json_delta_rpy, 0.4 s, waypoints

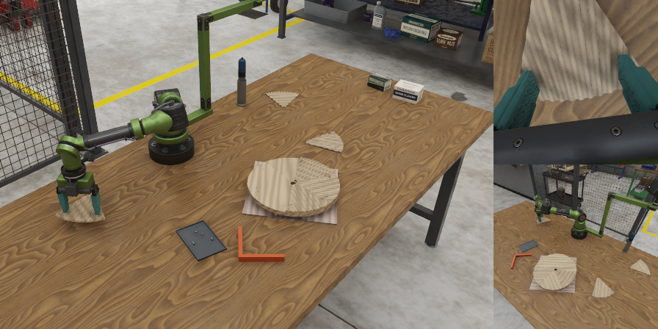R 92 -451 57, 1 -1 -100, 81 59 0, 88. Camera 1272 -1065 1079, -53 63 -57, 76 65 2

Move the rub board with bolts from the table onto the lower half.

{"arm": {"position": {"x": 38.7, "y": 47.8, "z": 7.2}, "rotation": {"roll": 0.3, "pitch": 0.1, "yaw": 17.2}, "grip": 0.99}}
